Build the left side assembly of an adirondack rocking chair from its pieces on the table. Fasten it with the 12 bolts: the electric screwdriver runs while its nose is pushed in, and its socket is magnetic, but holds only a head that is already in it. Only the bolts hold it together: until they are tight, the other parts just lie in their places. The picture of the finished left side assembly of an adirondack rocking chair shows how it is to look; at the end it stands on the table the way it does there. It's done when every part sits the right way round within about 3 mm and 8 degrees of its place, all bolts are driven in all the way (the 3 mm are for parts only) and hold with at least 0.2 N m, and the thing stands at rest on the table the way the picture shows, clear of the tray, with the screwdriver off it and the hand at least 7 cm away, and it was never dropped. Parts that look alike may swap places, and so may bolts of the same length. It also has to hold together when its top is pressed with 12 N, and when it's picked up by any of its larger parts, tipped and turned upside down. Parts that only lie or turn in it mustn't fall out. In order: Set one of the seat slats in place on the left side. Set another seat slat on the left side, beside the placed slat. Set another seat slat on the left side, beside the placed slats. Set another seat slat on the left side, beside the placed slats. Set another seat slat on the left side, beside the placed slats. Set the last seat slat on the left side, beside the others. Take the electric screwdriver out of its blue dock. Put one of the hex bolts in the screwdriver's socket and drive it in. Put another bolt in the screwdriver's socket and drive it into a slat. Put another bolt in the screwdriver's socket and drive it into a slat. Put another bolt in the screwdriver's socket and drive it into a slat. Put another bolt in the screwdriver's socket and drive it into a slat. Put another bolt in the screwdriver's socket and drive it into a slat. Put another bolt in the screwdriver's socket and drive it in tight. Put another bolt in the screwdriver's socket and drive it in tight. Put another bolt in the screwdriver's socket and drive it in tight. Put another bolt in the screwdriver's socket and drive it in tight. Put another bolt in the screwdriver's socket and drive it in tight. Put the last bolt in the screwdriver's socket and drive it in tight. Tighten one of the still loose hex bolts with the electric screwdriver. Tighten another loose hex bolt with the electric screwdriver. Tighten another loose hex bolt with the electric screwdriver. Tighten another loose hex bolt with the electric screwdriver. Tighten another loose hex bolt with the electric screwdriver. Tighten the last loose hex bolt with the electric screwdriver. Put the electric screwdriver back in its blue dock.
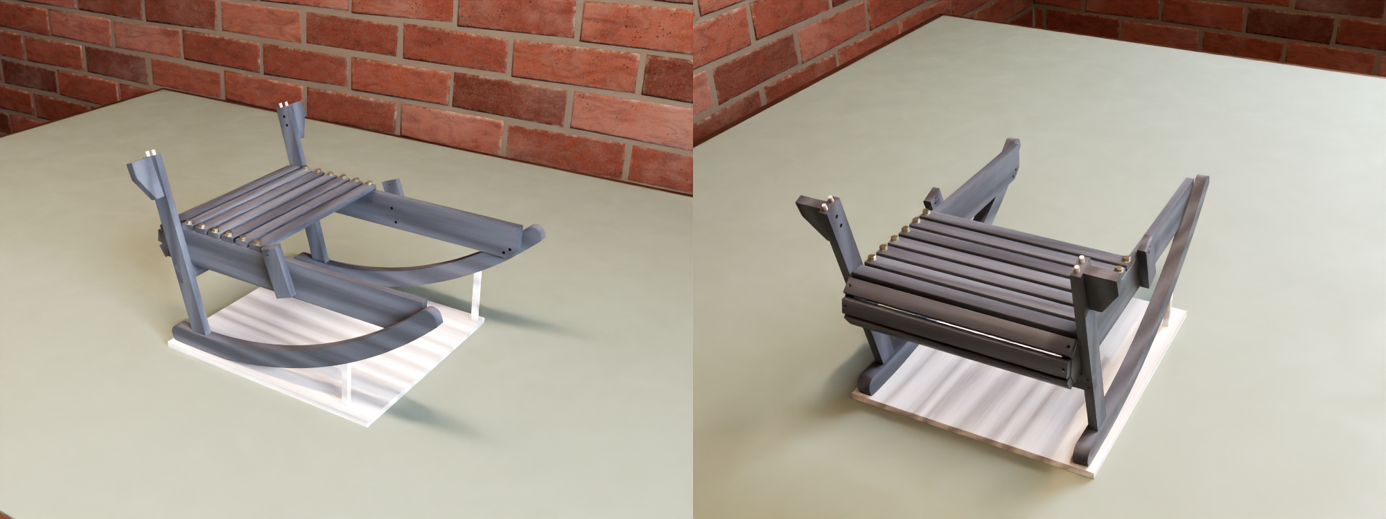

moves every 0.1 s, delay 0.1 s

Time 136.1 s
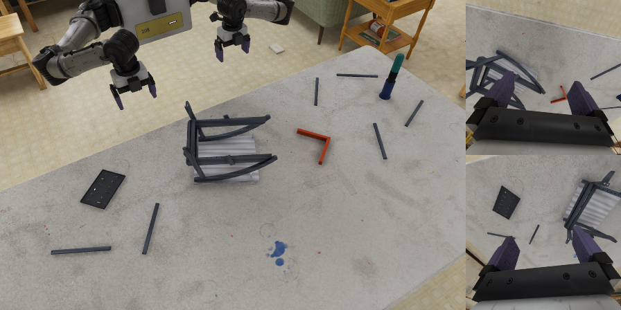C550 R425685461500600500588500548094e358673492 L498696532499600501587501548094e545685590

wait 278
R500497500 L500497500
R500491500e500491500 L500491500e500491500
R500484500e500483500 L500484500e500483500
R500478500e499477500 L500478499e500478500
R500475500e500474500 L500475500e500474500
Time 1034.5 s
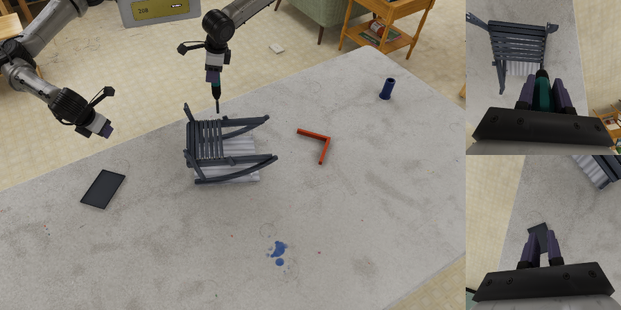C550 R399705447521592534586500448016e330665487 L482686487482598501502499600030e551616536

hold
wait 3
L500499500501500499500
hold
L500499500500500500500
hold
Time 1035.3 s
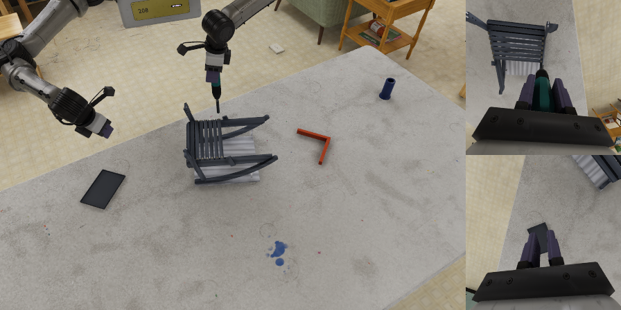C550 R399704447521592534586500448016e330665487 L482686487483598502502498600030e551616536

hold
hold
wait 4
L500500499
L500501499
L500504500
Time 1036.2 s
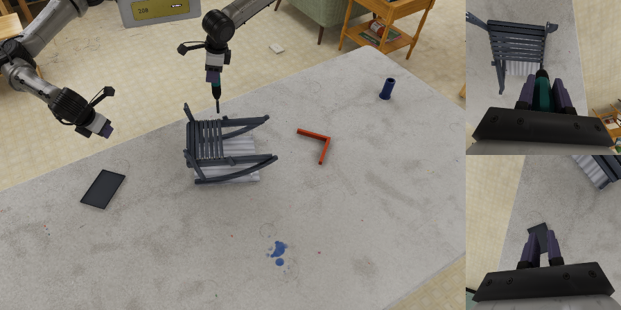C550 R399705447521592534586500448016e330665487 L482686487482598502502499600030e551617536

L500509501
L500512501
L500512500
L501510500
L501507500
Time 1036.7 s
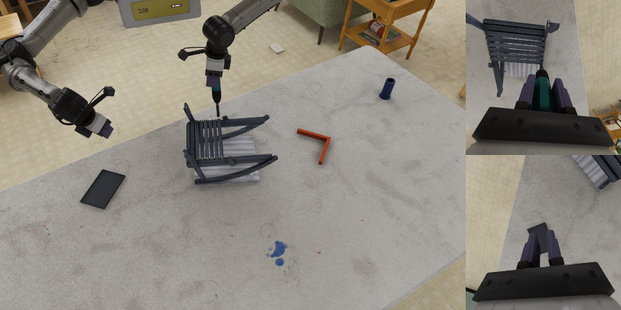C550 R399705448521592534586500448016e330665487 L482692487482598502502499600030e551620534

L500504500
L500502499
hold
hold
L499499500
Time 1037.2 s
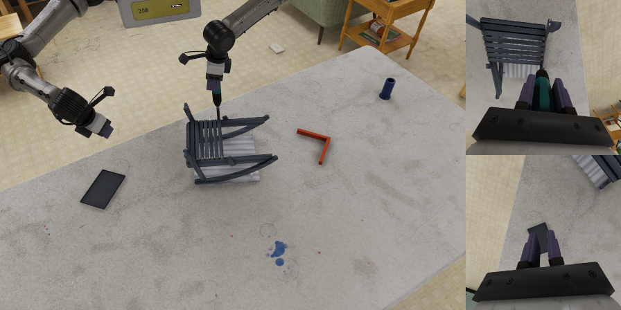C550 R399705447521592534586500448016e330665487 L482694487482598502502498600030e551621534

L500498499
hold
L501498499
L501498500
hold
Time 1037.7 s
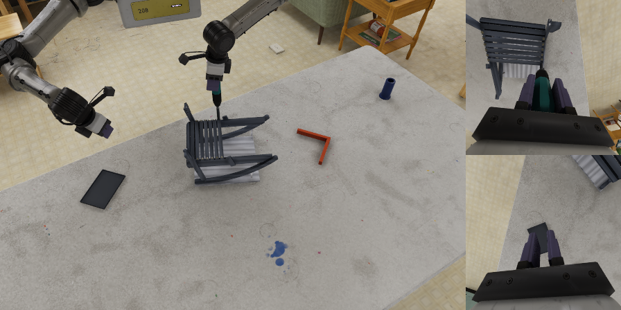C550 R399705448521592534586500448016e330665487 L482694487482598502502498600030e551621534

L500499500
hold
hold
hold
hold
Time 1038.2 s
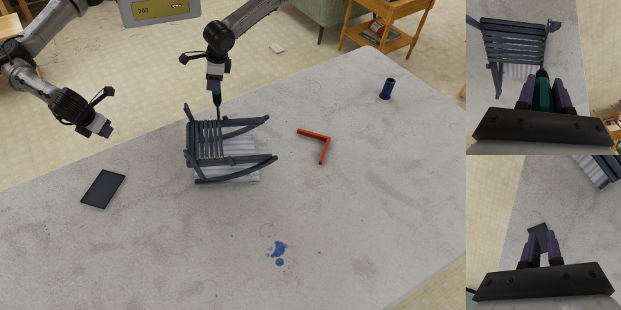C550 R399705447521592534586500448016e330665487 L482694487482598502502499600030e551621534

hold
hold
hold
hold
hold
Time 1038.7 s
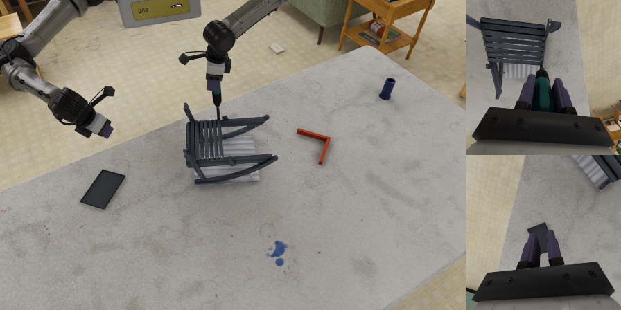C550 R399705448521592534586500448016e330665487 L482694487482598502502499600030e551621534

hold
hold
hold
hold
hold
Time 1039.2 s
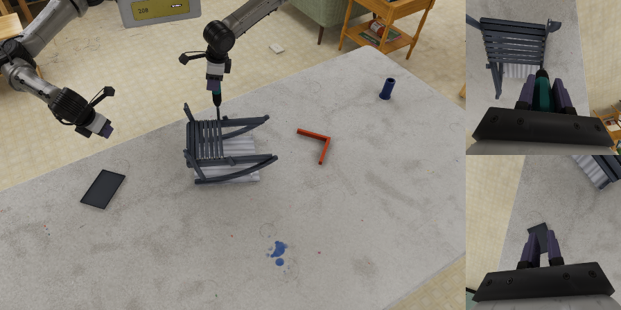C550 R399705447521592534586500448016e330665487 L482694487482598502502499600030e551621534

hold
L500500499
L500501499
L500503499
L500504500
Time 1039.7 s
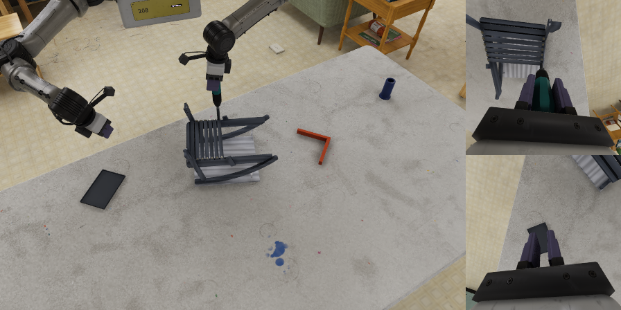C550 R399704447521592534586500448016e330665487 L482694487482598502502498600030e551621533

L500504500
hold
L500503500
L500503500
hold
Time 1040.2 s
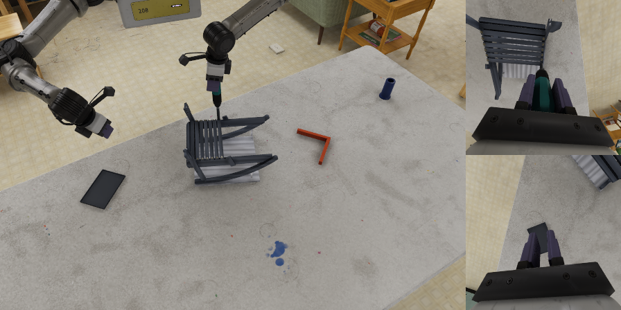C550 R399705447521592534586500448016e330665487 L482695487482598502502498600030e551621533

L500503500
hold
hold
L500503500
hold
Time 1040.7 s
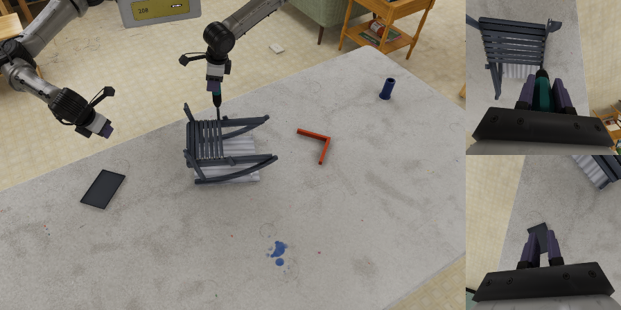C550 R399705447521592534586500448016e330665487 L482695487482598502502498600030e551621533

L500503500
hold
hold
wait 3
L500501500
L500498499e499496501
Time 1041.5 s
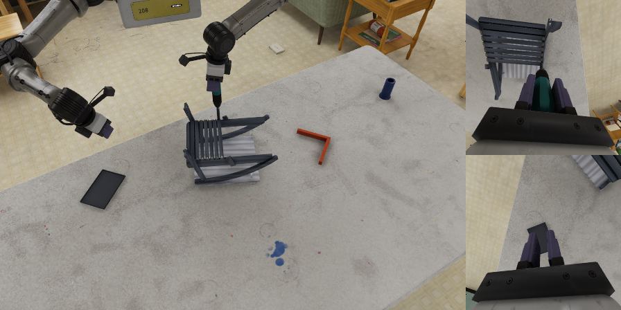C550 R399705447521592534586500448016e330665487 L482695487482598502502498600030e551621533

L501498499
hold
hold
hold
hold
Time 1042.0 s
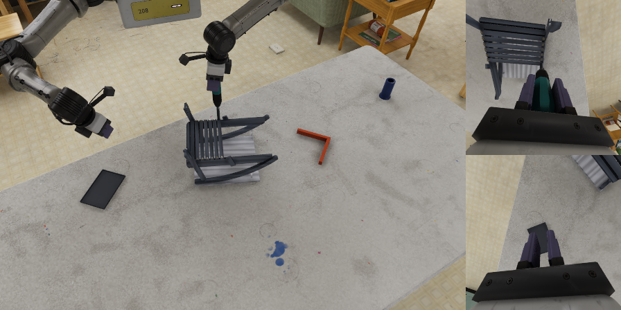C550 R399705448521592534586500448016e330665487 L482694487482598502502498600030e550621534

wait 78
L500500500
hold
L502500501499500501500
L504499502498500503500
L506499503497500504500
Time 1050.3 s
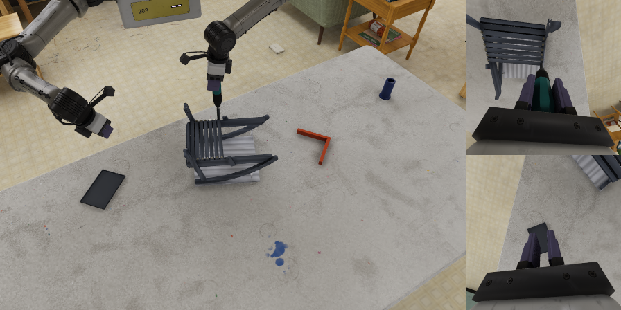C550 R399704447521592534586500448016e330665487 L483694488480598501502499600030e552621535

L507499503497500505500
L509500504497500506500
L511500505496500508500
L512501505496500509500
L512501505495500509500
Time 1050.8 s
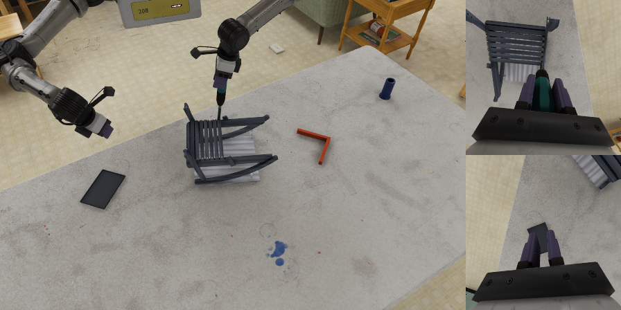C550 R400705448521592534586500448016e330665487 L488694490467594495501506600030e562626545

L512502505495500508500
L512503505495500508500
L512503505496500509500
L512504505496500509500
L510504505495500508500
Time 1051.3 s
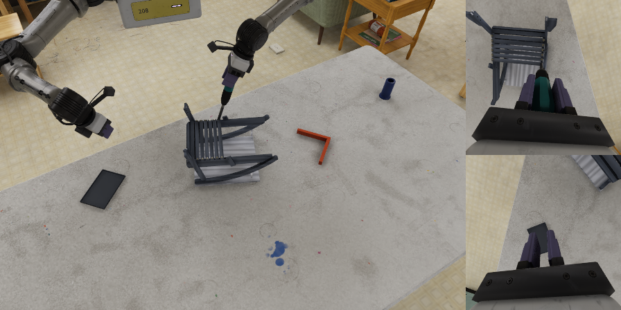C550 R400705447521592534586500448016e330665487 L495696493451586488500514599030e571634557

L509504505496500508500
L509504504496500507500e508509518
L508504504497499506500
L506503503497499505500
L505502502498500504500
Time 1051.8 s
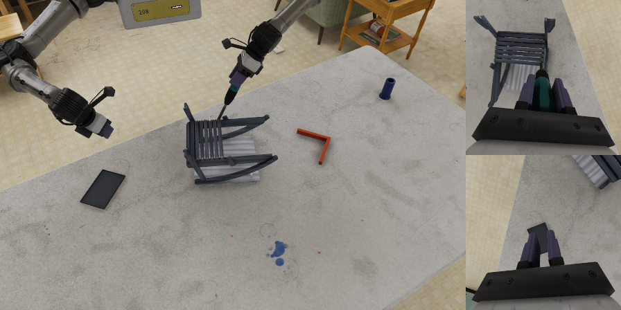C550 R399704448521592534586500448016e330666487 L500698496440578482497521598030e576640567

L504499501
L504495500
L507491499
L512489498500499499500
L517488495500498498500
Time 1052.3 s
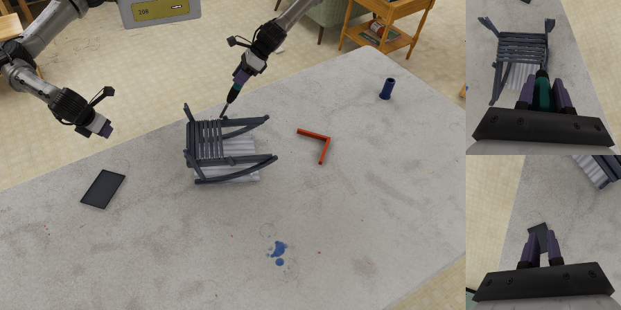C550 R399704447521592534586500448016e330666487 L503695496439577481497521598030e577640570

L522488491500497497500
L527488486501497496500
L532489482501496495500
L536492480501495494500e499492498
L539494481502495494500
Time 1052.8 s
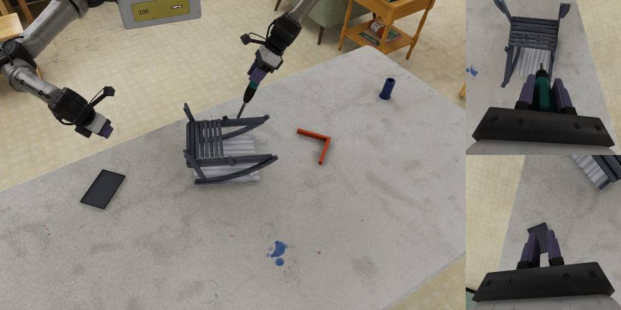C550 R399704448521592534586500448016e330665487 L519689488447582479492520598030e577638572

L539495482502495494500
L540496483502494494500
L541496486503494494500
L542497488503495494500
L542498490503495495500e498495496
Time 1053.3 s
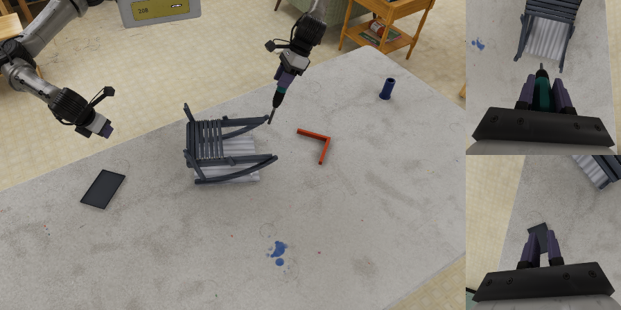C550 R399705447521592534586500448016e330665487 L541688480459589479484516597030e576636570

L540499492503495495500
L539499493503494495500
L541499494503494495500
L544499497504494495500
L546499500504494495500
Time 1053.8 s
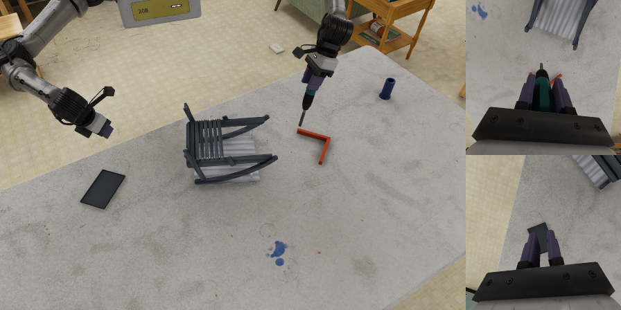C550 R399704447521592534586500448016e330665487 L564687476469593481475511596030e575635567

L546500502504493495500e498497494
L545501504505493496500
L545500506505493496500
L546501510505493496500
L544503512505493497500
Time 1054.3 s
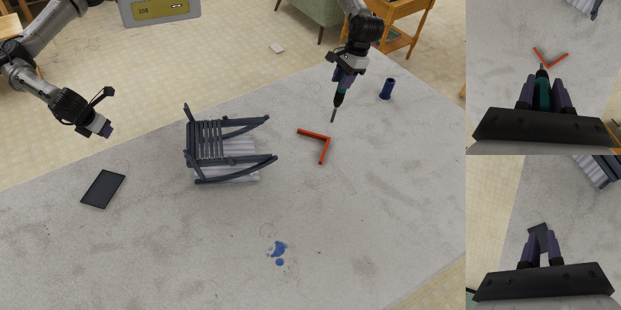C550 R399704447521592534586500448016e330665487 L589688479478597486463505593030e574635564

L540506512505493497500
L534507512504494497500
L529507512503494498500
L523505511503495499500
L516503508
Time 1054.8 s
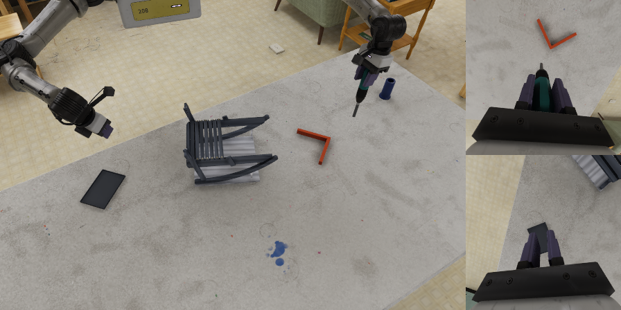C550 R399705448521592534586500448016e330665487 L607692486483598491453500588030e573638561

L509502504501499499500
hold
hold
hold
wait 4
B504501507
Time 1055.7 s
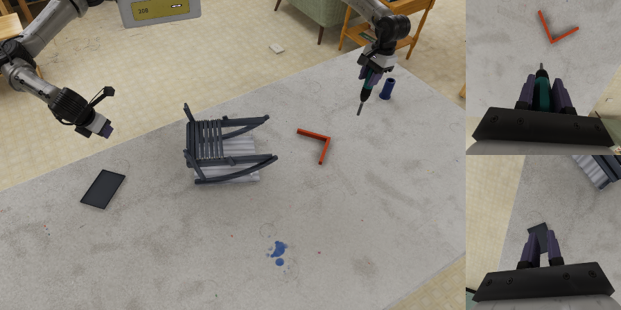C550 R399705447521592534586500448016e330665487 L609693487483598492452499588030e573639560

B512503519
B521505534
B529507547
B536508557
B542507565
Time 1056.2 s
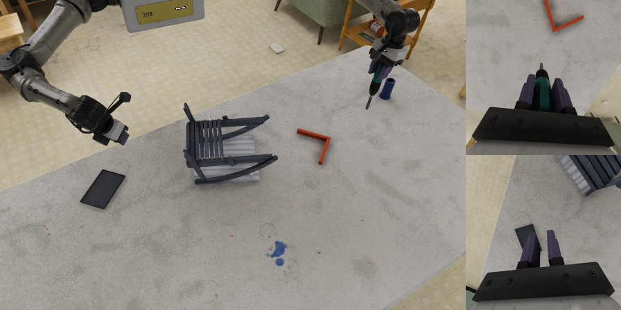C550 R417705438517592536590500457016e345665471 L622693497484598490444499583030e580639567

B546505570
B547503573
B546501571
B542498566
B537496559
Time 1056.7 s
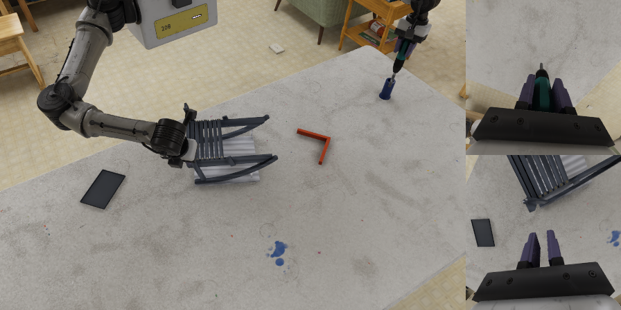C550 R474704416506592539599500484016e399665424 L653692531488598486422499563030e592639588

B531496549
B523496536
B513497522
hold
hold
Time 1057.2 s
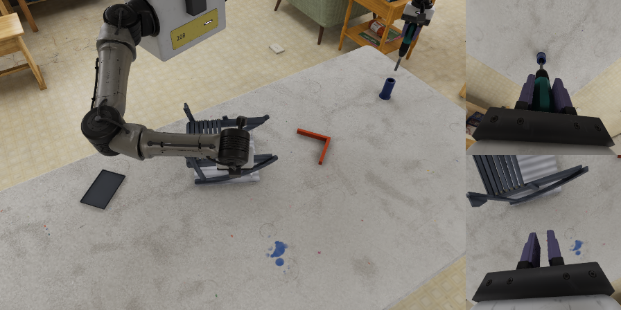C550 R501704410501592540600500499016e421665410 L662692550490598484414499551030e593639595

hold
hold
hold
hold
hold
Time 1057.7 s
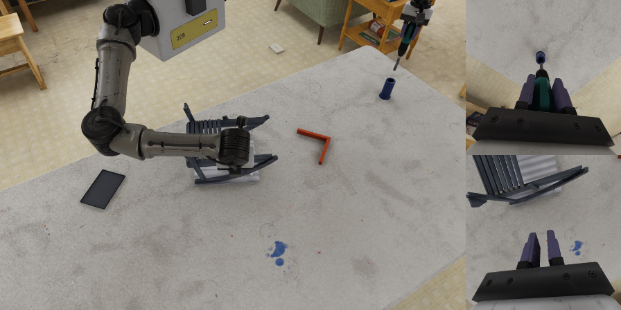C550 R500704411501592540600500498016e420665410 L661693550490598485414499552030e593639595

hold
hold
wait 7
L501501499
L501505498
L500508498
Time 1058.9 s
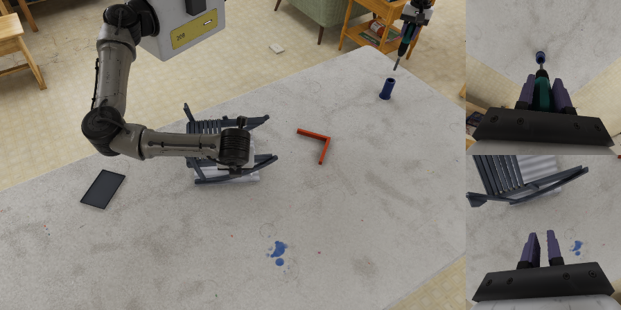C550 R500705411501592540600500498016e420665410 L661693549490598484414499552030e593640595

L500509499
L501509500
L501508500
L500506500
hold
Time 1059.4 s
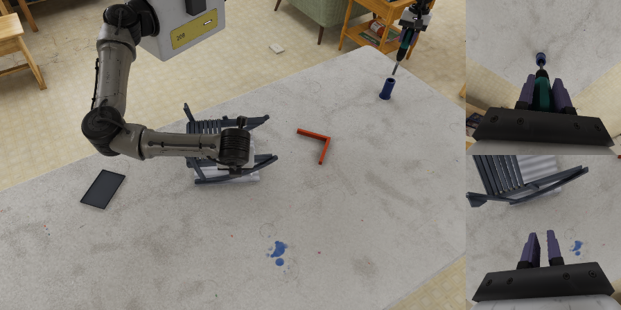C550 R500705411501592540600500498016e420665410 L661699549490598484414499552030e594642594

L501499500
hold
hold
hold
hold
hold
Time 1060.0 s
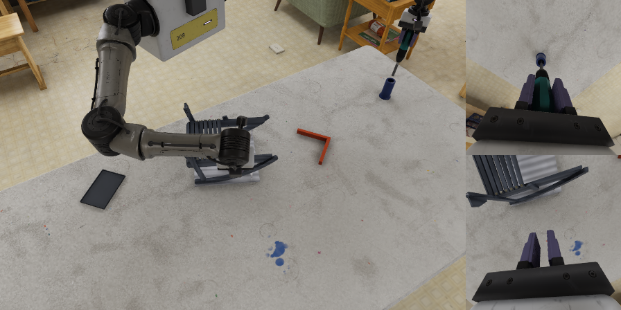C550 R500705411501592540600500498016e420665410 L661699549490598485414499552030e594642594

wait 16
L501501500
L501503500
L501509500
L501515501
L500520501
L501522501
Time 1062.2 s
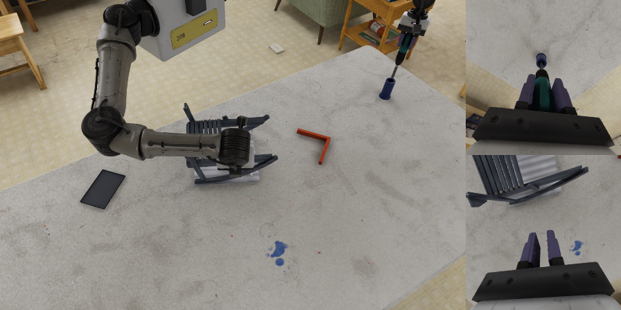C550 R500705411501592540600500498016e420665410 L662704549490598485414499552030e594645593

L501525500
L501527499
L501526499
L500524500
L500519500
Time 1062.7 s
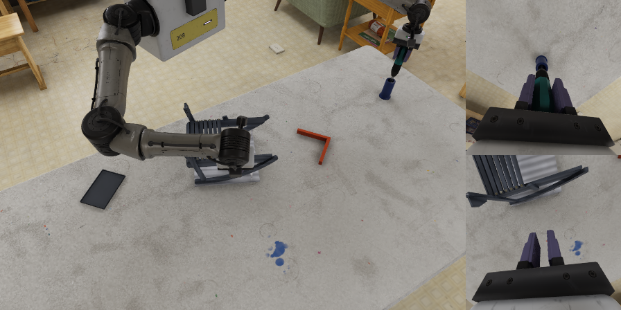C550 R500705411501592540600500498016e420665410 L662719549490598484414499551030e594653589

L500513500
L501509500
L501506500
L501504500
L501502500
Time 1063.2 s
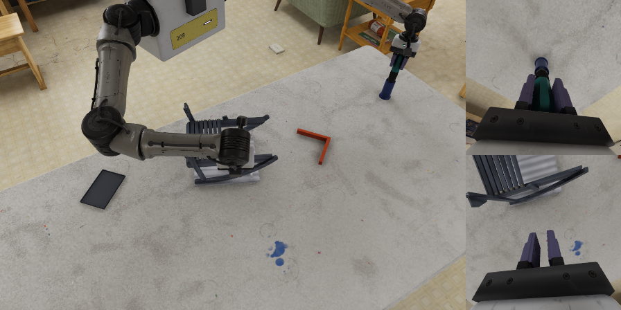C550 R500705411501592540600500498016e420665410 L662726549489598485414499551030e594657587

hold
L501502500500500499526
hold
hold
hold
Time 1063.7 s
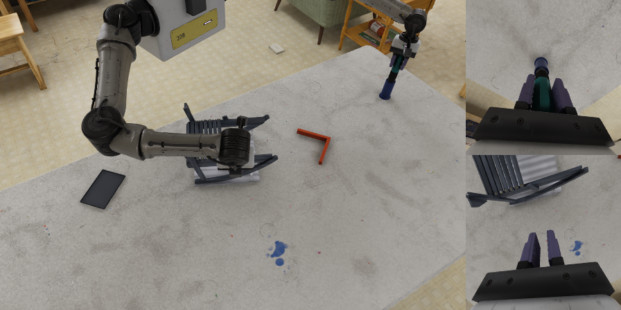C550 R500705411501592540600500498016e420665410 L662726549489598485414499551035e594657587

hold
hold
L500500500
hold
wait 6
L500498500
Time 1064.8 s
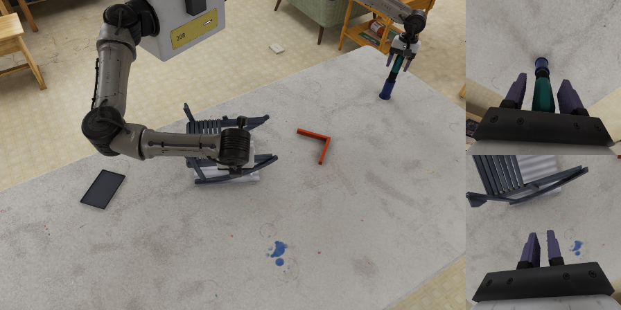C550 R500705411501592540600500498016e420665410 L662726549490598485414499551056e594657587

L500495500
L500491500
L500486500
L500479500
L500473500
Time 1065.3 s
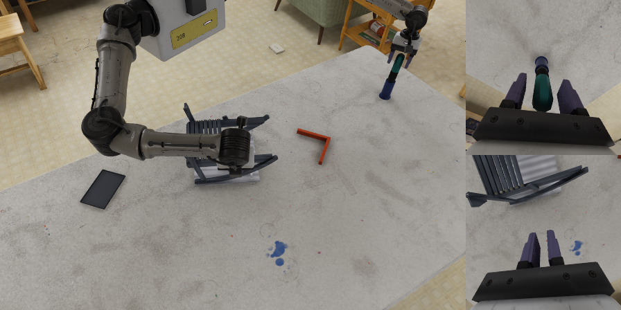C550 R500705411501592540600500498016e420665410 L662720549490598485414499551056e594653590

L500471500
L500472501
L500475501e500485503
L500478500
L500484499
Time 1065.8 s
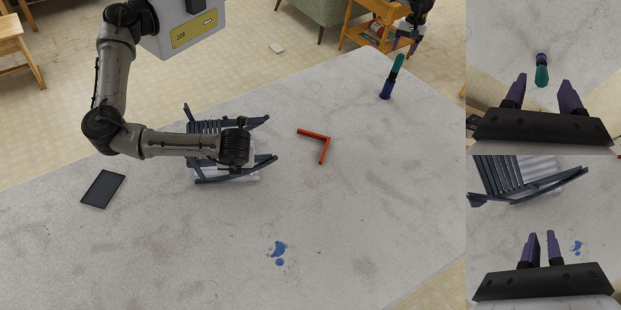C550 R500704411501592540600500498016e420664410 L662705549490598485414499551056e594645593

L500491500
L500495500
hold
hold
hold
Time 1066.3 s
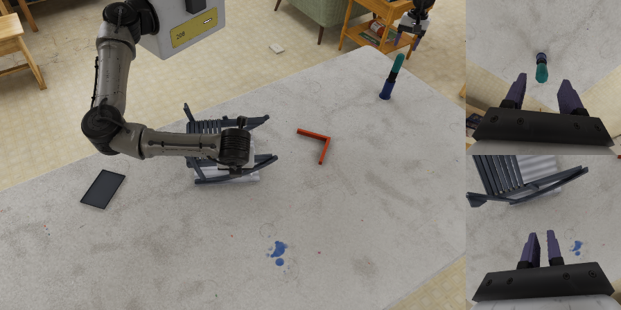C550 R500705411501592540600500498016e420664410 L662702549490598485414499551056e594644593

hold
hold
hold
hold
hold
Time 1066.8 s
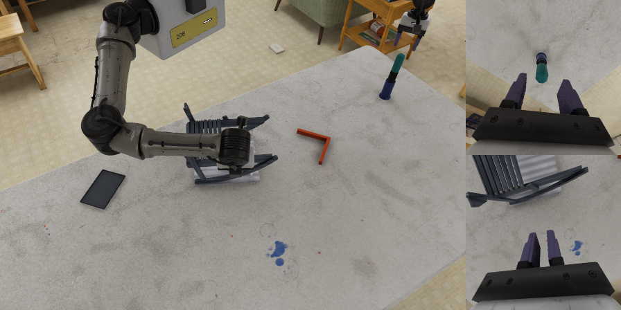C550 R500705411501592540600500498016e420664410 L662703549490598485414499551056e594644593

hold
hold
hold
hold
hold
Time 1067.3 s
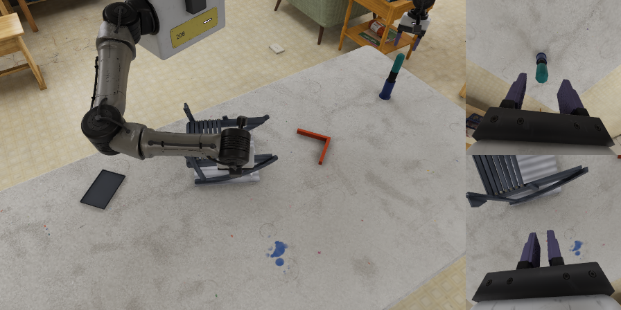C550 R500705411501592540600500498016e420664410 L662703549490598485414499551056e594644593

done
